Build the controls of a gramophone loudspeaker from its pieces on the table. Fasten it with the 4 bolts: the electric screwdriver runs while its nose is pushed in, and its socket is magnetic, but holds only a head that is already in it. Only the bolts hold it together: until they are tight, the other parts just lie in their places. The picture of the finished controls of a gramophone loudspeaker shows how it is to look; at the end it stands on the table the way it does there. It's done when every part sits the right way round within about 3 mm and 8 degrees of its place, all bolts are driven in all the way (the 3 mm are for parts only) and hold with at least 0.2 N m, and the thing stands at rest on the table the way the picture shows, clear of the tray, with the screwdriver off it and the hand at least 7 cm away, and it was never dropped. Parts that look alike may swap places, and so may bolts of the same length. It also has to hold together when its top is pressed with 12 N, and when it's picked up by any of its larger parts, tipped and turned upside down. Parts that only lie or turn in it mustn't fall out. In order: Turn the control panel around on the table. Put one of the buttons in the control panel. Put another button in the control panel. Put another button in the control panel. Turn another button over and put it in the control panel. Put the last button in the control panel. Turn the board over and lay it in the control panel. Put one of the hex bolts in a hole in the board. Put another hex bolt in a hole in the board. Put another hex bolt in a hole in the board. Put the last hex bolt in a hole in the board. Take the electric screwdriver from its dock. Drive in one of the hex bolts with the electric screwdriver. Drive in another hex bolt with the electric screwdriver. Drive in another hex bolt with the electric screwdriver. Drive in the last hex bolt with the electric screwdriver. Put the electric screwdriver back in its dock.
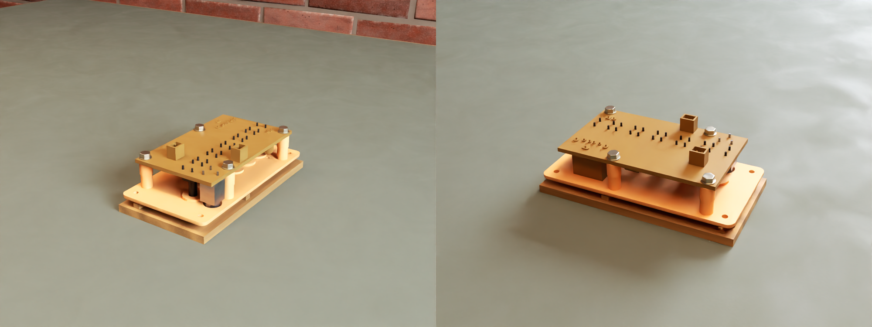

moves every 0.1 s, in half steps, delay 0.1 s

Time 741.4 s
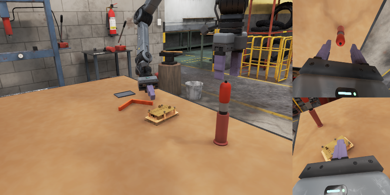C520 R505577468520538409402499478000e496490580 L562541408500600501585500553062e614440367

R500502500
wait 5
L500502500
L498508499
L498518499
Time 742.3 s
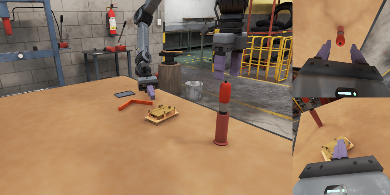C520 R505578468520538409402499478000e496490579 L562542407500600501585500553062e614440367

L499534497
L499550497
L499560497
L499562497
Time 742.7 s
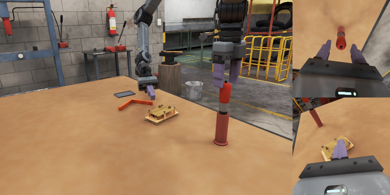C520 R505578468520538409402499478000e496490579 L561551407500600501585500553062e612445368

L500558500
L500550500
L500534500
L500516500
